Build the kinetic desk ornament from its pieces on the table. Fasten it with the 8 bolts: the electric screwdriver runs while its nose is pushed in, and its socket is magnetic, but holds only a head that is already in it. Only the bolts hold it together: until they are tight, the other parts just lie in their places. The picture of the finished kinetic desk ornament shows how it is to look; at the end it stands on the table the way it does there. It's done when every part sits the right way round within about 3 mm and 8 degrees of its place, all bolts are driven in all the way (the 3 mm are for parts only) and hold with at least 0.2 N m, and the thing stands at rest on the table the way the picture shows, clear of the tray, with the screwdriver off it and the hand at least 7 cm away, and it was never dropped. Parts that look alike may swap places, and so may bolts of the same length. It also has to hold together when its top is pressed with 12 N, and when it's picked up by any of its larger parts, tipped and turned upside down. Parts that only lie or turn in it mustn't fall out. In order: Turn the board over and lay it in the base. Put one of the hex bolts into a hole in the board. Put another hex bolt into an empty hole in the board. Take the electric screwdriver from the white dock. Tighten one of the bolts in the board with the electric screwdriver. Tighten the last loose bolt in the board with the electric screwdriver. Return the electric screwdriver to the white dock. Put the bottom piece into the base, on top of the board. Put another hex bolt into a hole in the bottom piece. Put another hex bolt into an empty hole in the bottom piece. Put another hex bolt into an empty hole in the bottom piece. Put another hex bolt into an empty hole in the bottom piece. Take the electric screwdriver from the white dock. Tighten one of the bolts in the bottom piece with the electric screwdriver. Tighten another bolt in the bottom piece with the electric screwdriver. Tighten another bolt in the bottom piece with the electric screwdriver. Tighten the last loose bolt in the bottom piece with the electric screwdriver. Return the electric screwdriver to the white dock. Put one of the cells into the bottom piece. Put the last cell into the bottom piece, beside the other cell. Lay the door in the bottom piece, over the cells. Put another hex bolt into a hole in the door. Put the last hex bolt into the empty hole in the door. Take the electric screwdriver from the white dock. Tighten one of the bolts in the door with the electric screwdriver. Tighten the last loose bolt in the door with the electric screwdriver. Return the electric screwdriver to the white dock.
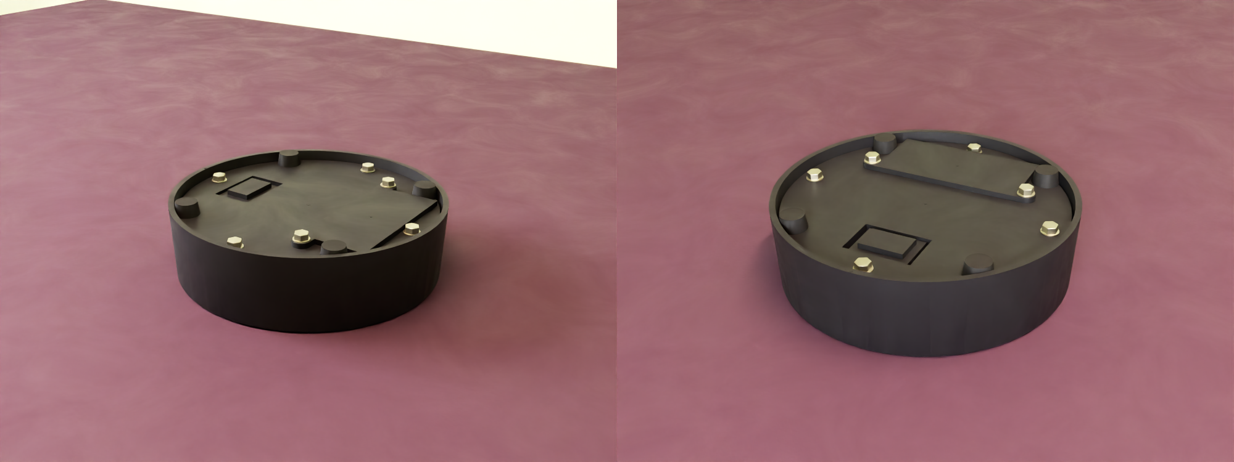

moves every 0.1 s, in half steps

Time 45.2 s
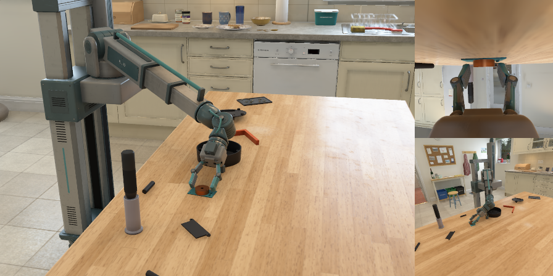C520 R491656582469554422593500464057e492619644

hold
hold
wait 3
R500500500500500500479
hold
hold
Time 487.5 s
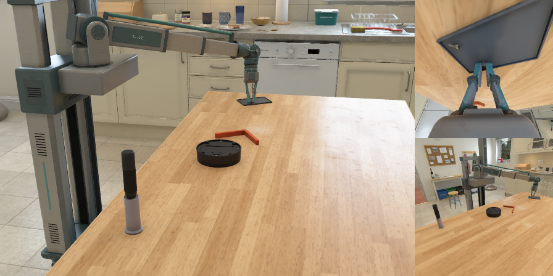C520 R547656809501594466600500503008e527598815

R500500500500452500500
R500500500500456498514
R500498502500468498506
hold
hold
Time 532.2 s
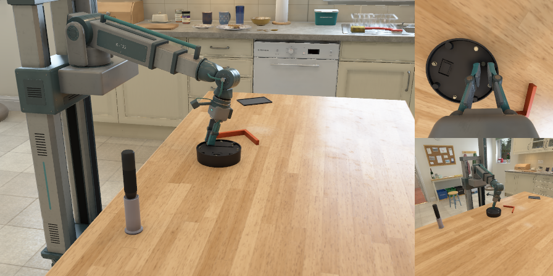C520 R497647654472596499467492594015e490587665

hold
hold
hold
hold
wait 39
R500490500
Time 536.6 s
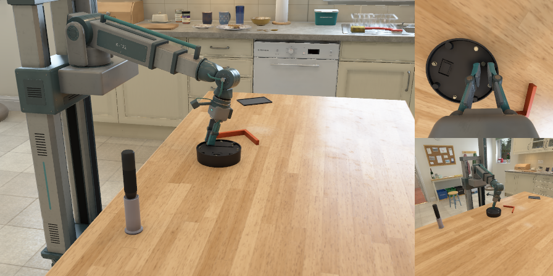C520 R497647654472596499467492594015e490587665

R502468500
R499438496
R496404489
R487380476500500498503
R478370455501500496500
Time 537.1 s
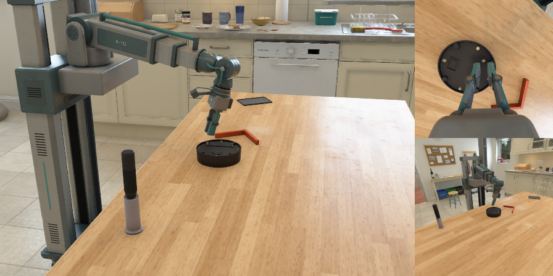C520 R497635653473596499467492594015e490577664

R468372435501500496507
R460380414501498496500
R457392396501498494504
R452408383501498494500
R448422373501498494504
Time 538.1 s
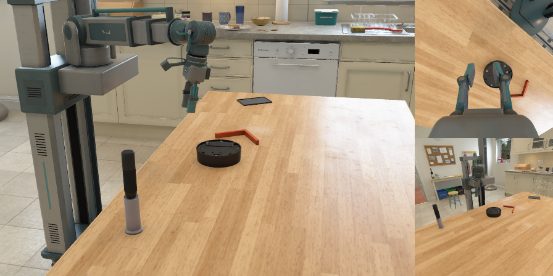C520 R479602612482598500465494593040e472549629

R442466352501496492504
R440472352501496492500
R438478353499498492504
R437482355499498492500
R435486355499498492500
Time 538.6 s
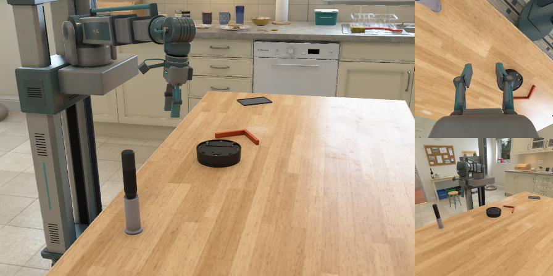C520 R468597584488599500463495593049e461544604

R437488355501498492500
R439490355500498490500
R441492354500498490503
R441494354498498490500
R441498354499496492500
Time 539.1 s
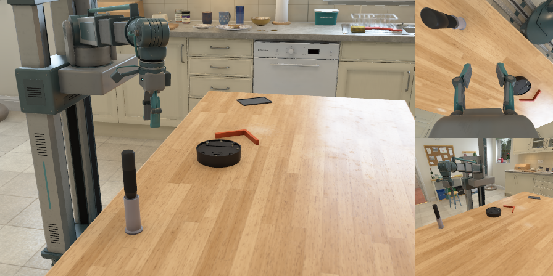C520 R457595557494600501461497592052e449541579

R441504356499496492500
R443512364501498492500
R450528383501498492500
R462552415
R476576445
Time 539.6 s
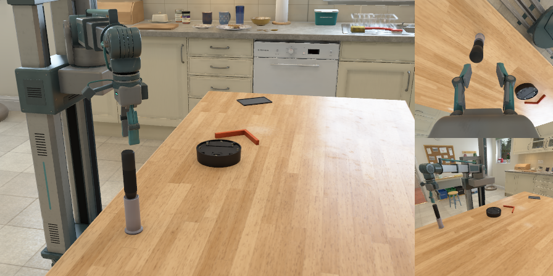C520 R447598532499600501459499591052e439544555

R491590473
R496596489
R499596496
R500588500
R500570500
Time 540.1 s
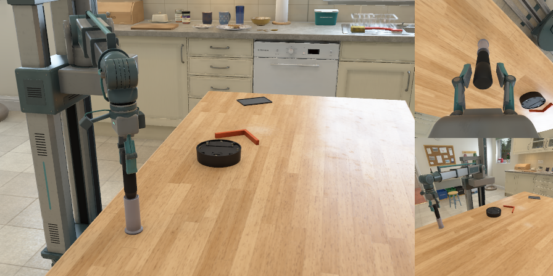C520 R445616529500600501459499591052e437559552

R500550500
hold
hold
hold
R500502502
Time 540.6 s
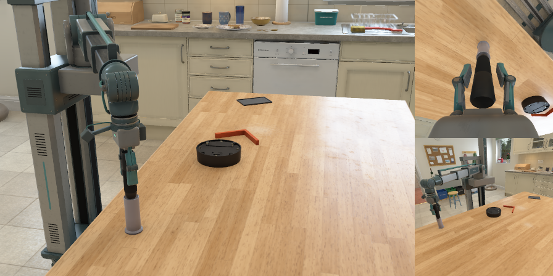C520 R445622529500600501459499591052e437564552

hold
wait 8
R502500498
R504500497500500500460
R504500497500500500460
R502500500500500500460
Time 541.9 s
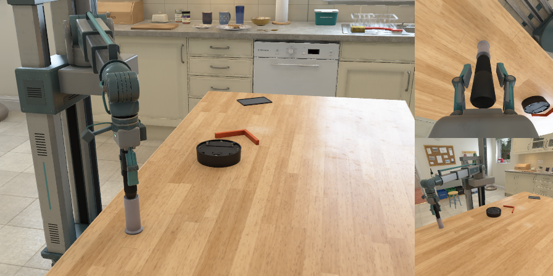C520 R446622529500600501459499591052e438565552

R500500500
R500500500500500500460
R500500500500500500490
R500500500500500500490
R500500500500500500490
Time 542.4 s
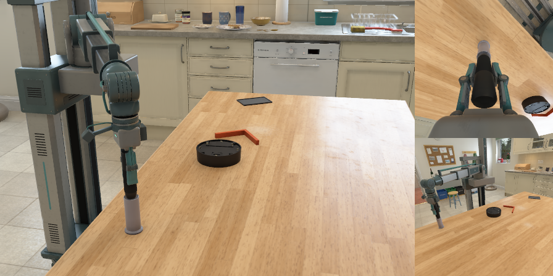C520 R446622529500600500459499591033e438564552

R500498500
R500492500
R500480500
R500460500
R500454498
R500460498
hold
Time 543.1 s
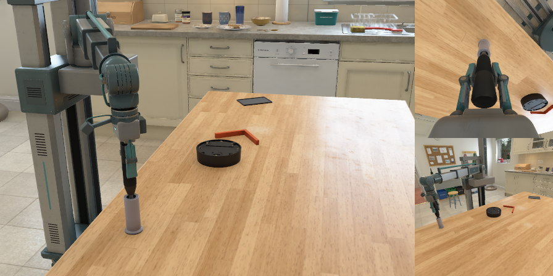C520 R446616529500600500459500591033e438560552

R500488500
hold
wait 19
R500496500
R500480500
R500458500
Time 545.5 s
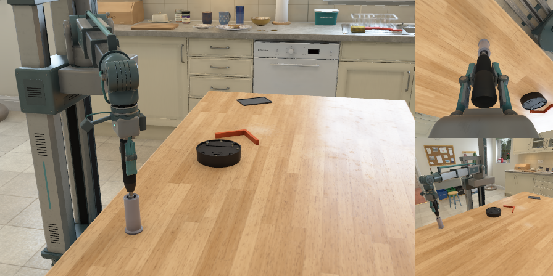C520 R446615529500600500459499591033e438558552

R500426500
R498402500
R504386509
R511382524500498500500
R529400556498496498500
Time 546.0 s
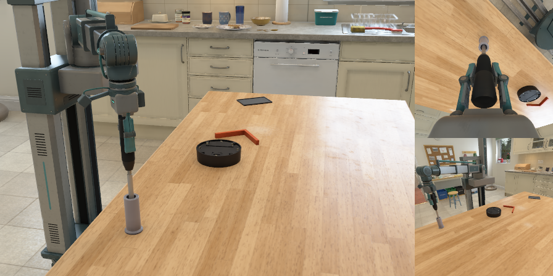C520 R446598530500600500459500591033e438544553

R545426589497494496500
R558458615495492497500
R563480631495490497500
R565494634495490497500
R568500636495490495500
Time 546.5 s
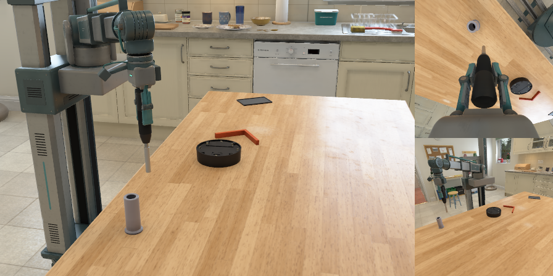C520 R456589549501600498455503589033e445536573

R568502638495490495500
R566502638495490495500
R566502640495490497500
R569502642495490497500
R569500642495490497500
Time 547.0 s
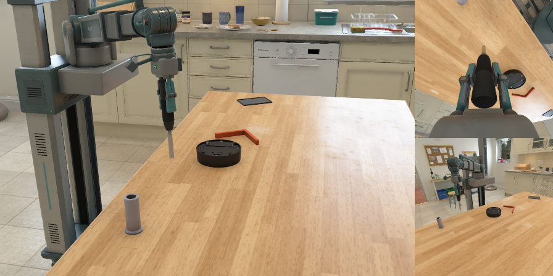C520 R469590575504600494449507586033e454537600

R570498640495490495500
R570498638495490495500
R570498636495490495500
R570498638495490497500
R570496638495490497500
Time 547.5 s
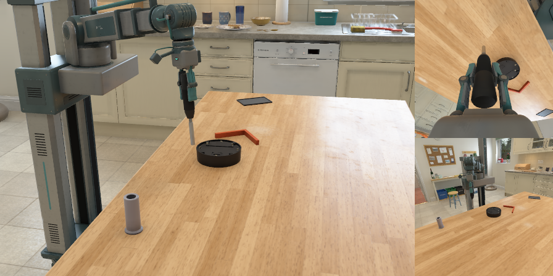C520 R482590601507599491444512582033e462538625

R568496638495490497500
R568496636495490495500
R567500632495490495500
R565506631495490495500
R564514627495490497500
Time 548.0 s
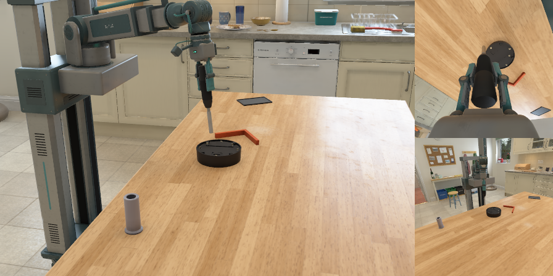C520 R495590627510599487439516578033e470539649

R561520623497490496500
R558528615497492496500
R554536608497492496500
R548552597498494498500
R542566584498494498500
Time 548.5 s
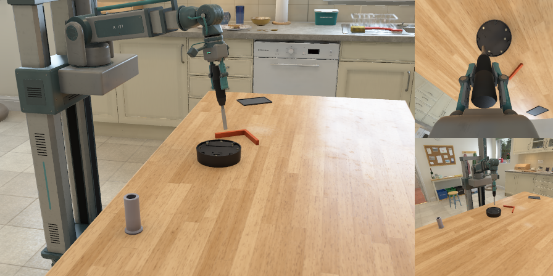C520 R506596648512598485435519574033e477544668

R530572562498496498500
R519570539498496498500
R510556521
R503538508
R501522504
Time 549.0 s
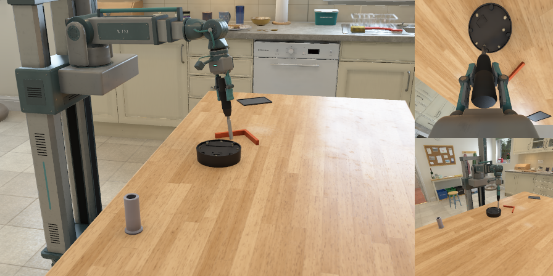C520 R510609656513598484434520572033e479554675

hold
hold
R500500500
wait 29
R500500500
R500506500
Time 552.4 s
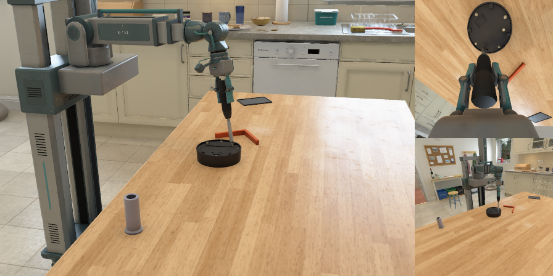C520 R510610656513598485434520572033e480555675

R500508498
R500510498
R500508498
R502506498
R502506500
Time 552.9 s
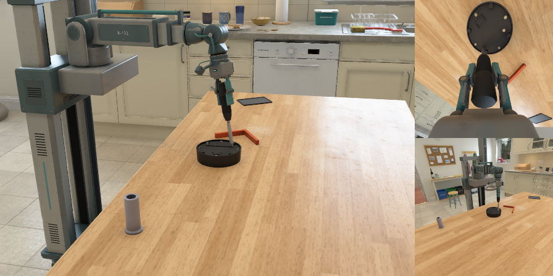C520 R510612656513598485434520572033e480557675

R502506498
R502508498
hold
hold
hold
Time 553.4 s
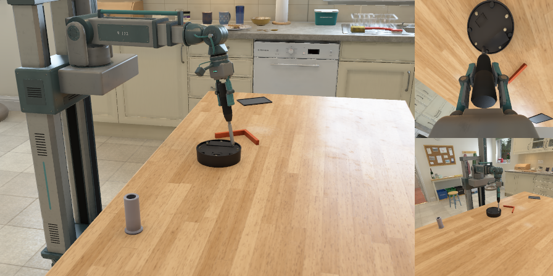C520 R511613656514598485434521572033e479557674

hold
hold
hold
hold
R498506498
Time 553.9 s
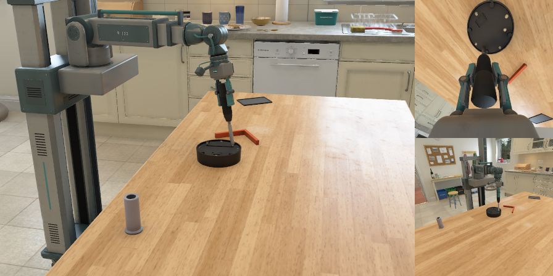C520 R511612656514598485434521572033e479558675

R498510498
R496512499
R498514498
hold
R500512498
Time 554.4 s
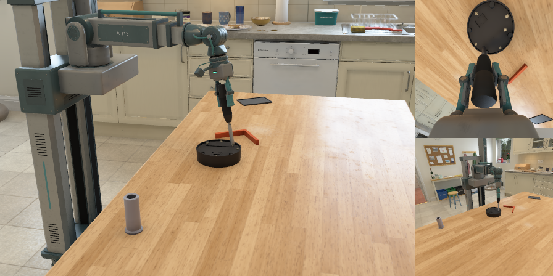C520 R511613656515598484434522572033e479558675

hold
hold
hold
hold
hold
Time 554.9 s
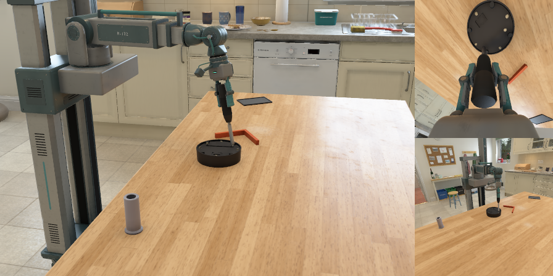C520 R511613656515598484434522572033e479558675

hold
hold
R501510494503500508500
R508510486508500513500
R514512479515500518500
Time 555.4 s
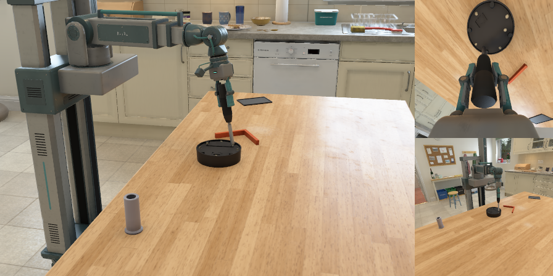C520 R511613656514598485433521572033e480558674

R520512474520500521500
R523514471521502525500
R523514471521502525500
R522516476518500523500
R515520481
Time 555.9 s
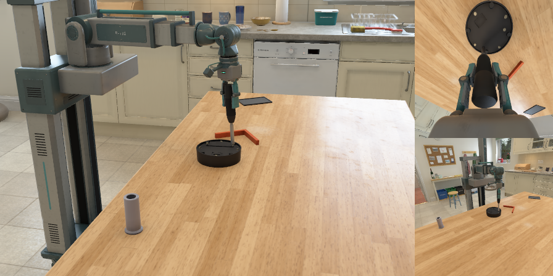C520 R515612651503600498432503573033e491556663

hold
R501522496
hold
hold
R500518498
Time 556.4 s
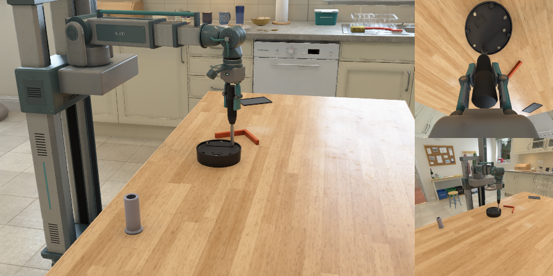C520 R516613650499600501432499573033e494557660

R500520498
hold
hold
hold
R498520498
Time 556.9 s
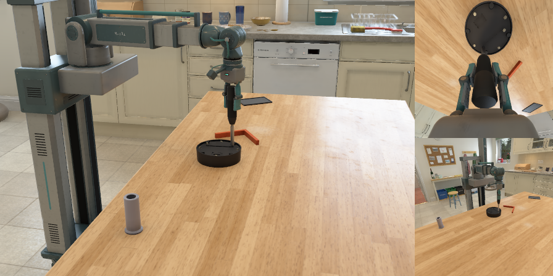C520 R516613650499600501432499573033e494557660

hold
R498520498
hold
hold
hold
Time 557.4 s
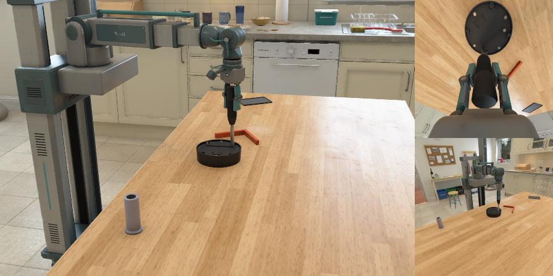C520 R516614650500600501432499573033e494558660

hold
hold
hold
hold
hold
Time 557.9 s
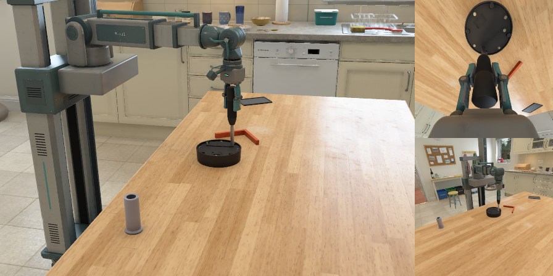C520 R516614650500600501432499573033e494558660

hold
hold
hold
R498516498
hold
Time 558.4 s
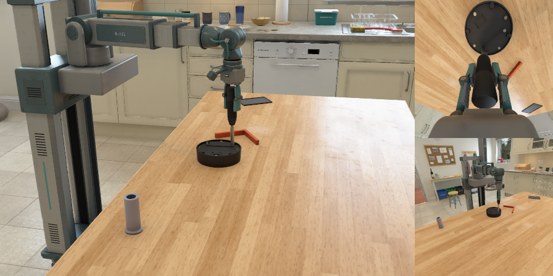C520 R516614650499600501431499572033e494558660

hold
hold
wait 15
R496514499500502502500
R487510494503502493500
R474506491507502482500
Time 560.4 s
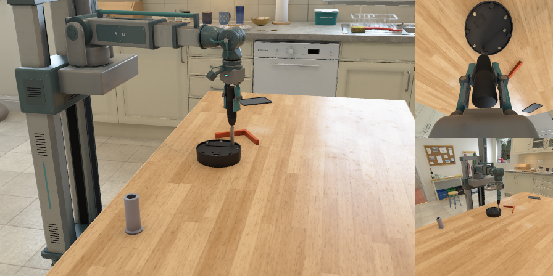C520 R516614649500600501432499573033e493558660

R458506483513500471500
R447508479516500463500
R443510476517500458500
R443514476516500456500
R447516479515500459500
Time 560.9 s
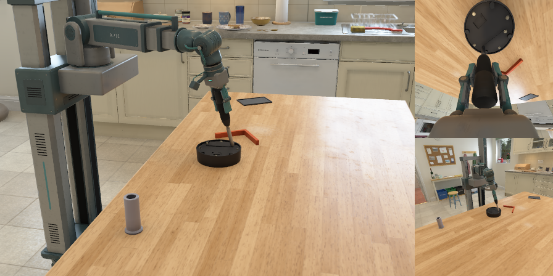C520 R507615646524596511433508574033e472560654

R456514482512500465500
R471508487508500478500
R484500493
R495488497
R498482500
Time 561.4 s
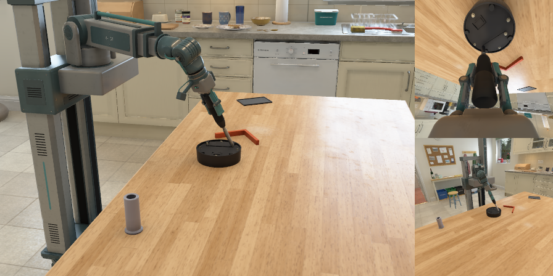C520 R501616643538591517434514574033e460563650

R498480500
hold
hold
hold
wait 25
R498488502
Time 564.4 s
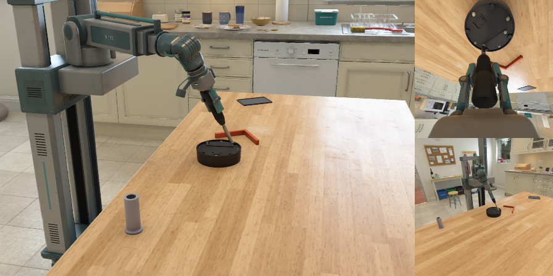C520 R501614643538591517435514574033e460562650

R497470505498500502500
R492454510496500509500
R487448519490498522500
R483454528484498533500
R478468537481496540500
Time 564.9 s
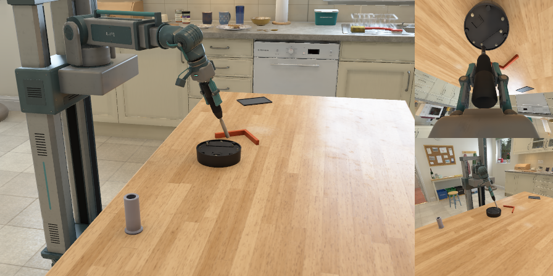C520 R499607646530594513433511573033e462555654

R477480541479498542500
R475490541479498542500
R478502537483498540500
R483514528485498531500
R487522519490498522500
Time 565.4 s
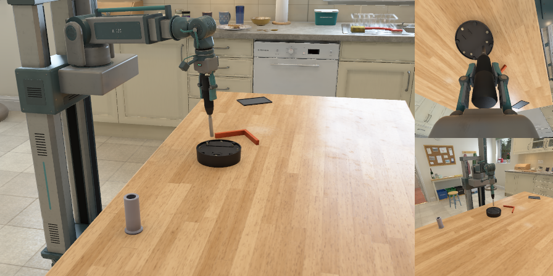C520 R495606653504600501430502571033e471551665

R492524512
R495520505
R498512502500500502500
hold
hold
